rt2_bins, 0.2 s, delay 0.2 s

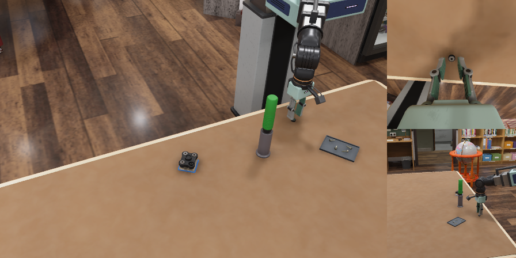R 447 -304 34, 0 1 -100, 14 -99 -1, 28. Base. Camera 1270 -1056 879, -69 30 -66, 40 92 0

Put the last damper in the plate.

0 129 128 124 128 128 128 181 128 128 128
